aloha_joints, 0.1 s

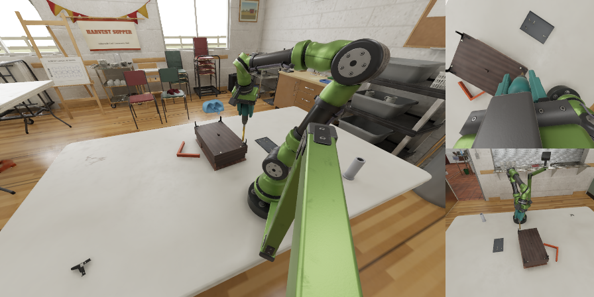R joints 13 -21 -16 122 -50 82 46, 187 -212 275, 0 -37 -93, -100 0 0, 39. Camera 16 421 561, 33 -73 -60, -91 -41 0
[0.223, -0.370, -0.284, 2.137, -0.880, 1.429, 0.797, 0.41]

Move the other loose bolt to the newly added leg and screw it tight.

[0.228, -0.381, -0.291, 2.174, -0.877, 1.397, 0.814, 0.30]
